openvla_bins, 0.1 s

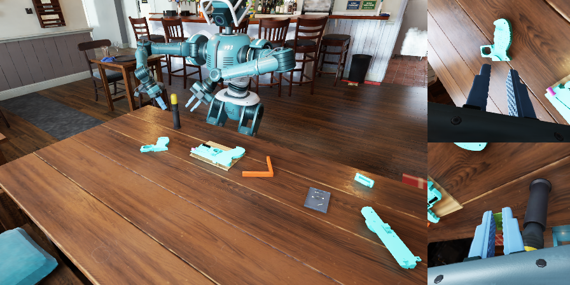R -274 -195 1371, 48 82 31, -43 -8 90, 11. L -116 -177 1235, -64 63 44, 74 66 13, 21. Base. Camera 1443, -3 -86 -51

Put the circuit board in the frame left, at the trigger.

134 129 119 134 141 127 19 125 131 129 128 128 128 50 128 128 128
